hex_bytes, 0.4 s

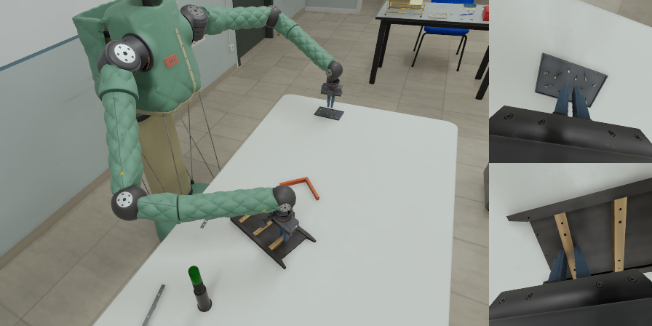R 71 983 722, 2 100 1, -65 0 76, 15. L 418 956 1591, 0 100 0, 91 0 -42, 8. Camera 1011, -5 65 76, 100 8 0

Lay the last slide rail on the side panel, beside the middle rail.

800800826800800800FF8800800800800800800EA7
